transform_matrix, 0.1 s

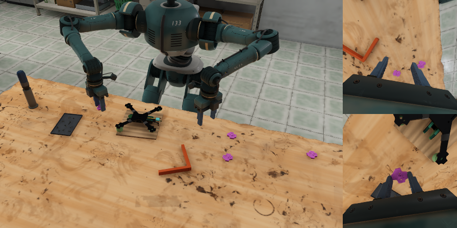R 488 -183 93, -1 0 -100, 47 88 -1, 41. L 458 312 133, -1 0 -100, -84 55 0, 61. Base. Camera 1361 481 905, -73 -26 -63, -34 94 0
right matrix: -0.884 0.467 -0.008 0.488 0.467 0.884 -0.004 -0.183 0.005 -0.007 -1.000 0.093; gripper: 0.041
left matrix: -0.546 -0.838 -0.006 0.458 -0.838 0.546 -0.003 0.312 0.005 0.004 -1.000 0.133; gripper: 0.061
base: 0.000 0.000 0.000

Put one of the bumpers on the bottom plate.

right matrix: -0.675 0.738 0.000 0.506 0.738 0.675 0.000 -0.140 0.000 0.000 -1.000 0.097; gripper: 0.031
left matrix: -0.810 -0.587 -0.002 0.483 -0.587 0.810 0.001 0.334 0.001 0.002 -1.000 0.122
